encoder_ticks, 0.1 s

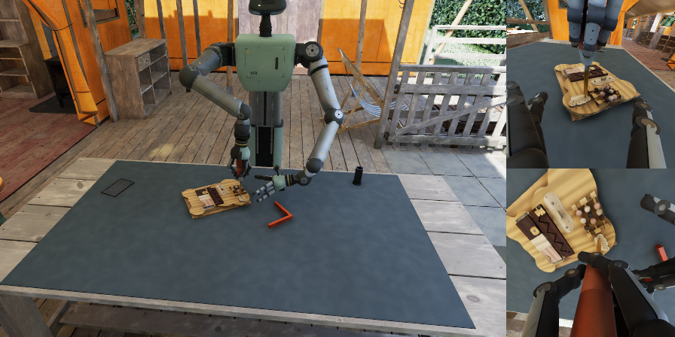R joints 88 19 -117 97 -67 -14 74, 504 -111 161, 13 -11 -99, -7 99 -12, 25, tips 0 -13 143, 23 -9 143, 0 30 147, -23 -3 145. L joints 36 25 -70 56 -38 44 102, 492 -22 93, 0 -98 -21, -100 0 0, 126, tips 0 76 145, 23 -102 130, 0 -74 147, -23 -102 129. Torso joints 872. Base. Camera 1818 49 987, -85 -6 -52, -6 100 0
3050,2259,715,3156,1283,1891,2895,25,0,-13,143,23,-9,143,0,30,147,-23,-3,145,2458,2333,1248,2684,1616,2549,3210,126,0,76,145,23,-102,130,0,-74,147,-23,-102,129,872,0,0,2048

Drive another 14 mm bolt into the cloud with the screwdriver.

3052,2260,716,3157,1281,1892,2896,10,0,10,131,23,-10,143,0,-3,135,-23,-7,143,2457,2333,1249,2684,1616,2548,3210,126,0,76,145,23,-103,128,0,-74,147,-23,-102,129,872,0,0,2048
